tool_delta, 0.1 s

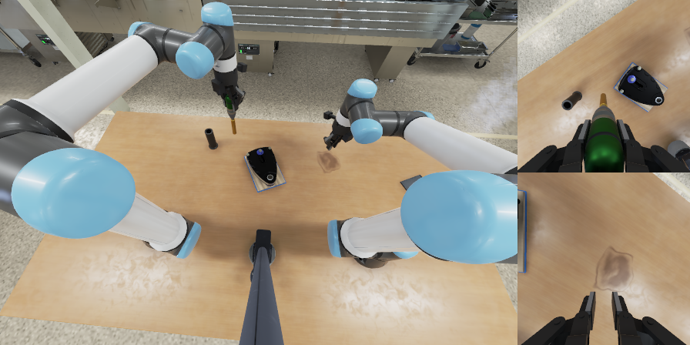R 318 694 519, 0 100 1, 88 0 48, 22. L -105 527 583, -1 100 1, 81 1 -58, 35. Camera 846, 0 88 48, 100 0 0

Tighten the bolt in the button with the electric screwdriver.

R500500500500500500500 L516548504499501512490
